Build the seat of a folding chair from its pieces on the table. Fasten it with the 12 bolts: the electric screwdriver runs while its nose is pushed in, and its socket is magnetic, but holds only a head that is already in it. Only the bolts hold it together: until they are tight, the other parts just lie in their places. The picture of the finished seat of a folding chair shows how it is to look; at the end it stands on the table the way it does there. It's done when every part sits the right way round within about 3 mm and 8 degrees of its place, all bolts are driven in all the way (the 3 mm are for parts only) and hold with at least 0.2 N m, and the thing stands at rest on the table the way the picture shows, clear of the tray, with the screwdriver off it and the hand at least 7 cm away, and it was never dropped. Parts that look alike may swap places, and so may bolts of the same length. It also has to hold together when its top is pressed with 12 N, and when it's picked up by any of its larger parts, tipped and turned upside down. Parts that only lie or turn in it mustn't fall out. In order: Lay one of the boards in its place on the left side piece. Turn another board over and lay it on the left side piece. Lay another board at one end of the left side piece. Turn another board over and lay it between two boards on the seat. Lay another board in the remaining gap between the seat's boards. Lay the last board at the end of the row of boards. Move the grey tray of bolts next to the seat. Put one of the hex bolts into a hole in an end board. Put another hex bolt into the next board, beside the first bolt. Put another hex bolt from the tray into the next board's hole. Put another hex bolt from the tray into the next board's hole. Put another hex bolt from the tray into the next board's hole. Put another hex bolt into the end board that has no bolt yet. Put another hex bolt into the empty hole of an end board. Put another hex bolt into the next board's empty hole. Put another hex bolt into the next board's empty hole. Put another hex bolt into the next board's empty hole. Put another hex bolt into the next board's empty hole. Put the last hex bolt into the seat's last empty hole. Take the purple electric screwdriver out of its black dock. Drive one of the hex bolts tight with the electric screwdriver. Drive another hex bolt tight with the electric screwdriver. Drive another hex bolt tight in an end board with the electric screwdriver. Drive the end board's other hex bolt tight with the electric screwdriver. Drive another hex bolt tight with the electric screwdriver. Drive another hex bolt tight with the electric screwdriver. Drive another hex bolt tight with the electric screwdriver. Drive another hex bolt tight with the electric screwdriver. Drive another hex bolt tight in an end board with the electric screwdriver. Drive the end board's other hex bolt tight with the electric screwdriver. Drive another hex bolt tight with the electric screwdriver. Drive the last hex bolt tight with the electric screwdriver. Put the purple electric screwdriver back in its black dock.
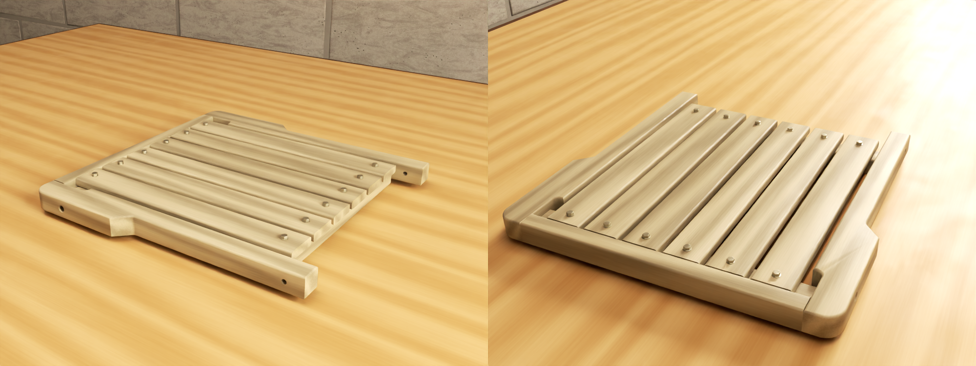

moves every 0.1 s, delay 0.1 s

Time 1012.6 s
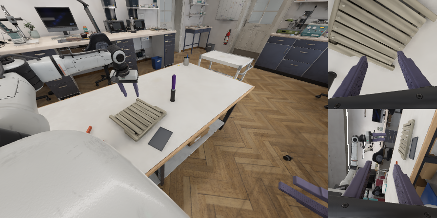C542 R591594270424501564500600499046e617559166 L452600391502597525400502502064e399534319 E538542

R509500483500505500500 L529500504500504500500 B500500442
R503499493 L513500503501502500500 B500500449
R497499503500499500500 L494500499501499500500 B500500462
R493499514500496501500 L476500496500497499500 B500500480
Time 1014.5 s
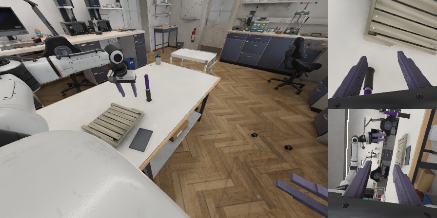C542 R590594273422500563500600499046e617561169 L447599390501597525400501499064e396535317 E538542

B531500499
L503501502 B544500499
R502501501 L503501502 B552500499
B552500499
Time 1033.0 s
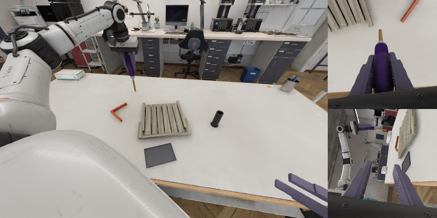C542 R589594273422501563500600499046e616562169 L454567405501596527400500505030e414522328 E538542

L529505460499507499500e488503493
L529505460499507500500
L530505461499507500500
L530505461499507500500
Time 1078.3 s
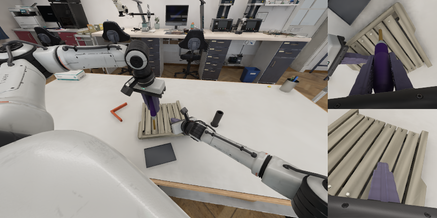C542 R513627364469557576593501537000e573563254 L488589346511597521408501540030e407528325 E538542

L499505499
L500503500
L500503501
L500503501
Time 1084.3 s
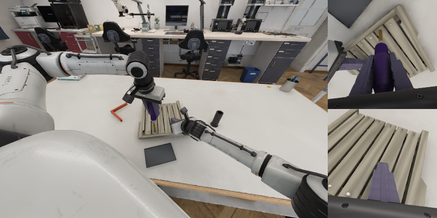C542 R513627364469557576593501537000e573563255 L488595346511597521408502540030e406530325 E538542

hold
hold
hold
R502508499
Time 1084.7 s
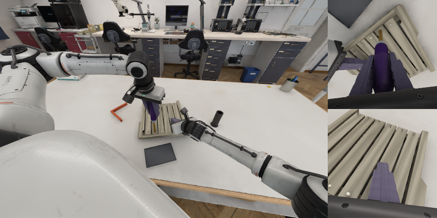C542 R513627364469557576593501537000e573563255 L488595346511597521408502540030e406530325 E538542

hold
hold
hold
hold
hold
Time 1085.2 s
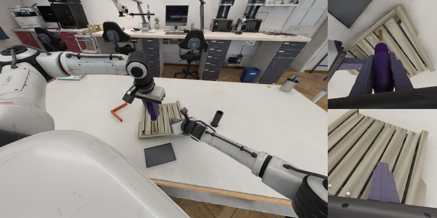C542 R513627364469557576593501537000e573563255 L488595346511597521408502540030e406530325 E538542

hold
hold
hold
hold
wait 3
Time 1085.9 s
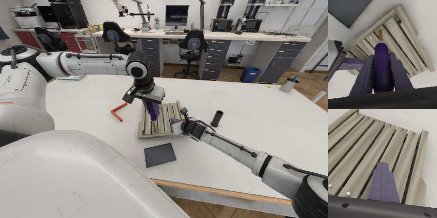C542 R513627364469557576593501537000e573563255 L488595346511597521408502540030e406530325 E538542

hold
hold
hold
hold
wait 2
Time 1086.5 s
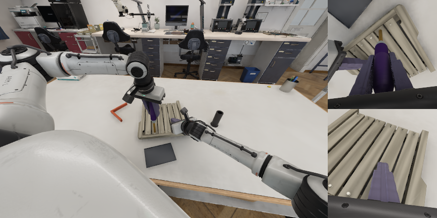C542 R513627364469557576593501537000e573563255 L488595346511597521408502540030e406530325 E538542

R502508500
hold
hold
hold
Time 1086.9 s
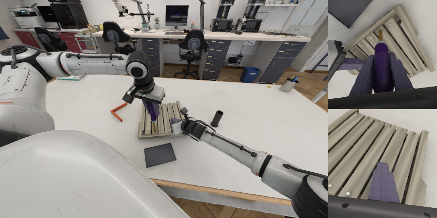C542 R513627364469557576593501537000e573563255 L488595346511597521408502540030e406530325 E538542

hold
hold
hold
hold
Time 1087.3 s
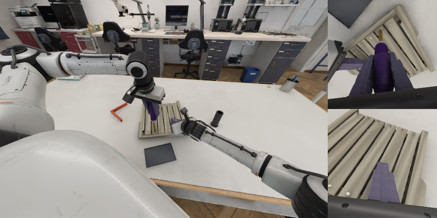C542 R513627364469557576593501537000e573563255 L488595346511597521408502540030e406530325 E538542

hold
hold
hold
hold
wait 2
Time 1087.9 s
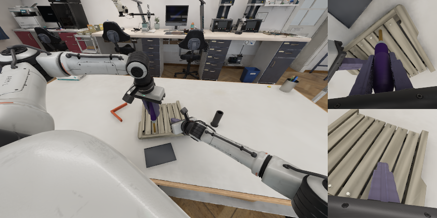C542 R513627364469557576593501537000e573563255 L488595346511597521408502540030e406530325 E538542

hold
hold
hold
hold
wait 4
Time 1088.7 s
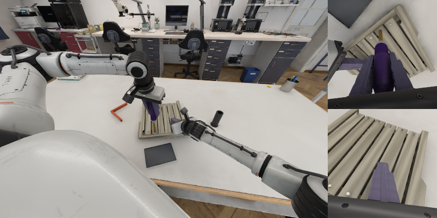C542 R513627364469557576593501537000e573563255 L488595346511597521408502540030e406530325 E538542

R502509499
hold
hold
hold
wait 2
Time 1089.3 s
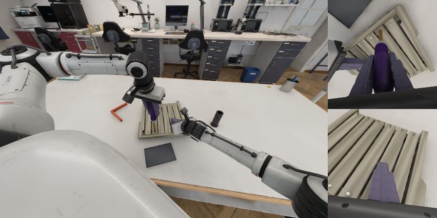C542 R514627364469556576593501537000e573564254 L488595346511597521408502540030e406530325 E538542

hold
hold
hold
hold
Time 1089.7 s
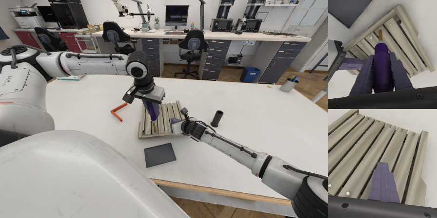C542 R513627364469557576593501537000e573564255 L488595346511597521408502540030e406530325 E538542

hold
R502508499
hold
R502509500
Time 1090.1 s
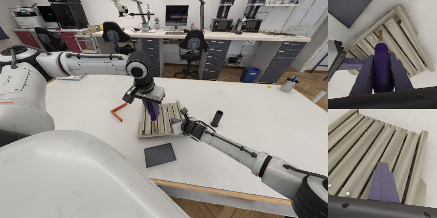C542 R514627364469557576593501537000e573563255 L488595346511597521408502540030e406530325 E538542

hold
hold
hold
L499503501
L500498500
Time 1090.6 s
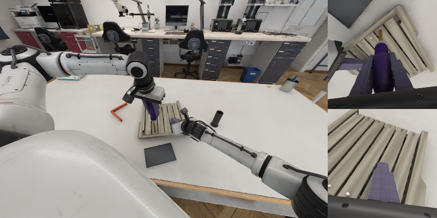C542 R514627364469556576593501537000e573563255 L488595346511597521408502540030e406530325 E538542

L500496500
L500496501
L499493501
R502508498 L499491501
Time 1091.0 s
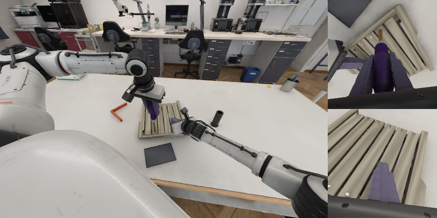C542 R514627364469557576593501537000e573563254 L488593345511597521408502540030e406529325 E538542

L498490501
L495486502
L489487502
L485492503
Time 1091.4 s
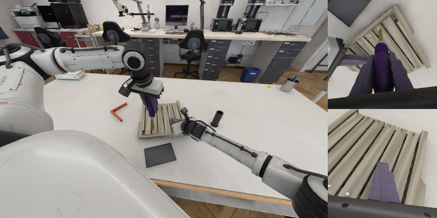C542 R514627364469557576593501537000e573563254 L486588346511597521408502540030e405529324 E538542

L485497502
L488499501
L492499501
L495499501
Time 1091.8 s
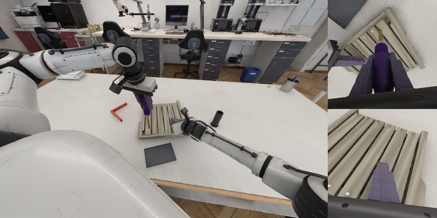C542 R514627364469557576593501537000e573563254 L480587346511597521408502540030e400531320 E538542

hold
hold
L500500501
hold
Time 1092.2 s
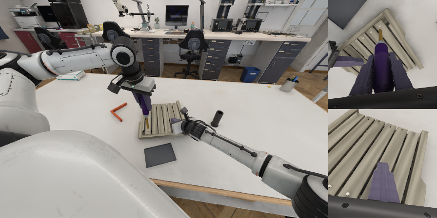C542 R514627364469557576593501537000e573563254 L479587346511597521408501540030e399532320 E538542

hold
hold
hold
hold
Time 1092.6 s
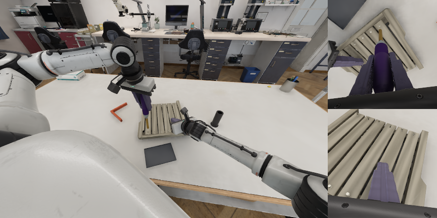C542 R514627364469557576593501537000e573563254 L479587347511597521408501540030e399532320 E538542

hold
hold
hold
hold
hold
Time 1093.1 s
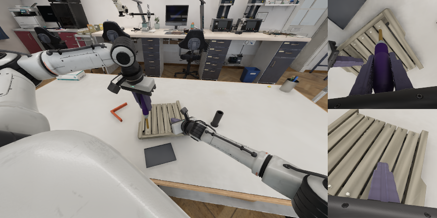C542 R514627364469557576593501537000e573563254 L479587346511597521408501540030e399532320 E538542

hold
hold
hold
hold
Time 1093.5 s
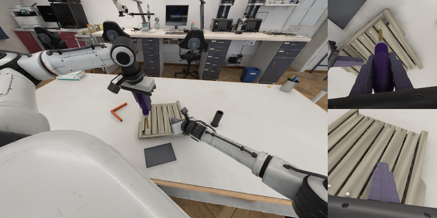C542 R514627364469557576593501537000e573563254 L479587346511597521408501540030e399532320 E538542

hold
hold
R502507499
hold
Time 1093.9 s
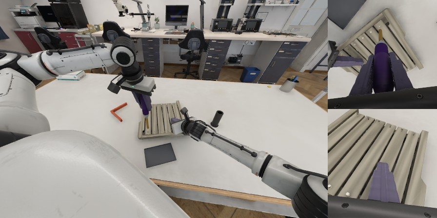C542 R514627364469557576593501537000e573563254 L479587347511597521408501540030e399532320 E538542

hold
hold
hold
hold
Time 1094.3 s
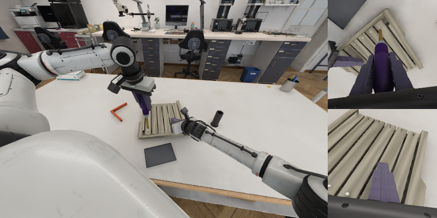C542 R514627364469557576593501537000e573563254 L479587346511597521408501540030e399532320 E538542

hold
hold
hold
hold
hold
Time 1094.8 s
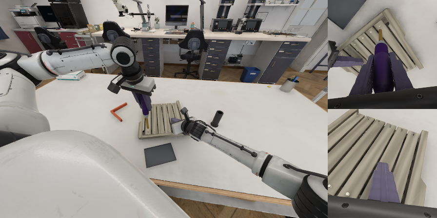C542 R514627364469557576593501537000e573563254 L479587346511597521408501540030e399532320 E538542

hold
hold
hold
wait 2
R501508499
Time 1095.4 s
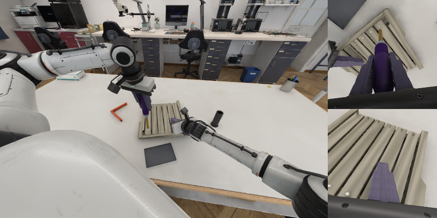C542 R514627364469557576593501537000e573563254 L479587346511597521408501540030e399532320 E538542

hold
hold
R502508498
hold
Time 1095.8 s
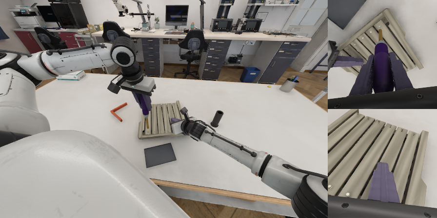C542 R513627364469557576593501537000e573563254 L479587347511597521408501540030e399532320 E538542

hold
hold
hold
R502509499
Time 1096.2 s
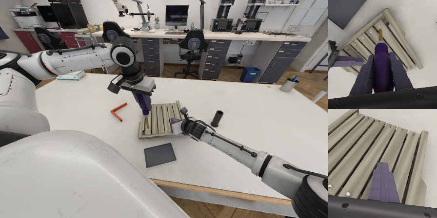C542 R513627364469557576593501537000e573563254 L479587346511597521408501540030e399532320 E538542

hold
hold
hold
hold
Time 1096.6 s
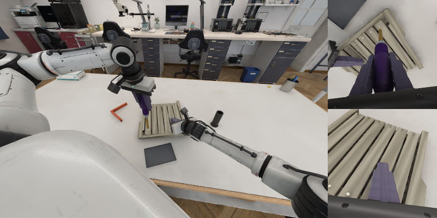C542 R513627364469557576593501537000e573563254 L479587347511597521408501540030e399532320 E538542

R502508498
hold
R502508499
hold
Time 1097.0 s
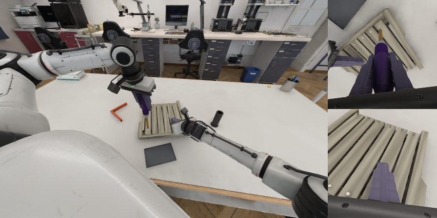C542 R513627364469557576593501537000e573564254 L479587346511597521408501540030e399532320 E538542

R502509499
hold
hold
hold
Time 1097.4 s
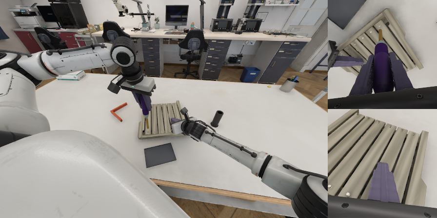C542 R513627364469557576593501537000e573563254 L479587347511597521408501540030e399532320 E538542

hold
hold
R502508498
hold
hold
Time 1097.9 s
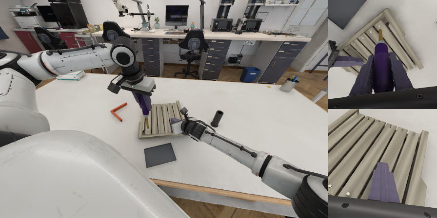C542 R513627363469557576593501537000e573563254 L479587346511597521408501540030e399532320 E538542

hold
hold
hold
hold
hold
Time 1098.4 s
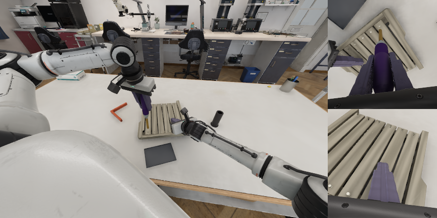C542 R513627363469556576593501537000e573564254 L479587346511597521408501540030e399532320 E538542

R502509499
hold
R502508499
L499505498
L498509496
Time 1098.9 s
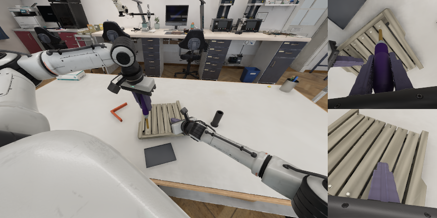C542 R513627364469557576593501537000e573563254 L479587347511597521408501540030e399532320 E538542

L498509497499500500500
L499507498
L500506499
L500504500
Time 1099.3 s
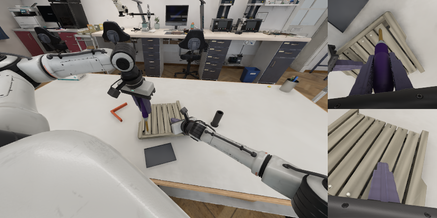C542 R513627364469557576593501537000e573563254 L478590345511597520408502540030e398533319 E538542

L500503500
L500503501
L500503501
L500502501
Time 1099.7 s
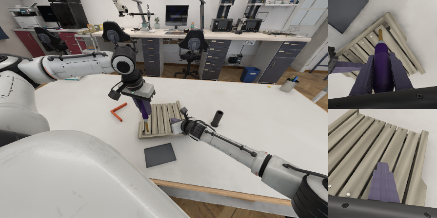C542 R513627364469557576593501537000e573563255 L478592345511597520408502540030e398533319 E538542

L500503500
L500504500
L500505501
L500506501
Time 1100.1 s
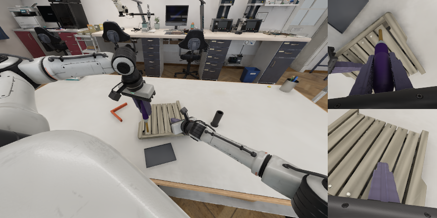C542 R513627364469557576593501537000e573563255 L478592345511597521408502540030e398534319 E538542

L500507501
L499507500
R502509499 L500506500
hold
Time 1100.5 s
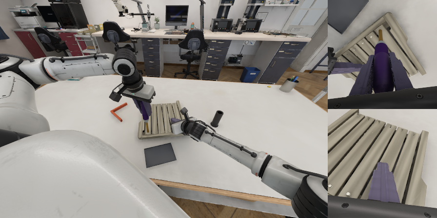C542 R513627364469557576593501537000e573563255 L478594345511597521408502540030e398534319 E538542

hold
L499505501
R502508499
hold
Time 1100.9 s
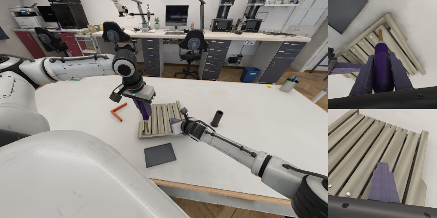C542 R513627364469557576593501537000e573563255 L478594345511597521408502540030e398534319 E538542

L500506500
hold
hold
R502509499 L499505501
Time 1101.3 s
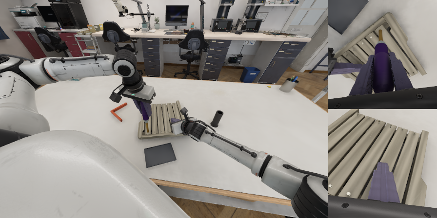C542 R513627364469557576593501537000e573563255 L478594345511597521408502540030e398534319 E538542

hold
L500506501
L500506501
hold
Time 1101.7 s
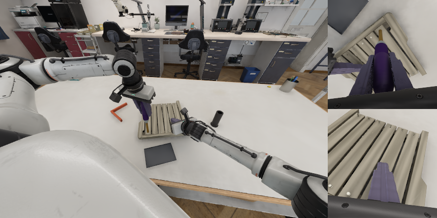C542 R513627364469556576593501537000e573564254 L478594345511597521408502540030e398534319 E538542

hold
hold
L499506501
hold
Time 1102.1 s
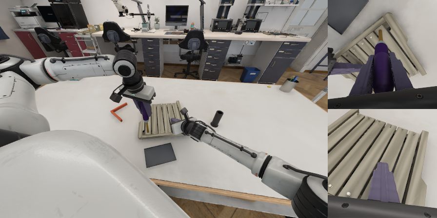C542 R513627364469556576593501537000e573564254 L478594345511597521408502540030e398534319 E538542

hold
hold
L500506501
hold
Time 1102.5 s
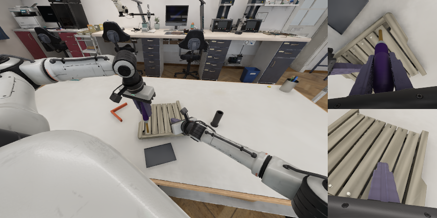C542 R513627364469557576593501537000e573563255 L478595345511597521408502540030e398534319 E538542

hold
hold
hold
hold
